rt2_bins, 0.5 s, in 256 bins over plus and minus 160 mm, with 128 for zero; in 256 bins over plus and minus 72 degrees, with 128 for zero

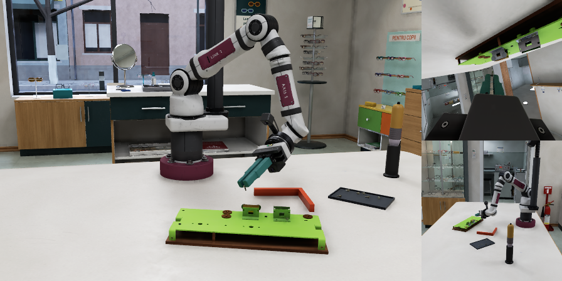R 422 61 96, 58 -73 -36, 82 50 28, 6. Camera 1318 -231 385, -95 22 -20, 23 97 1

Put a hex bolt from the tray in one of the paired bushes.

0 129 106 109 110 146 138 254
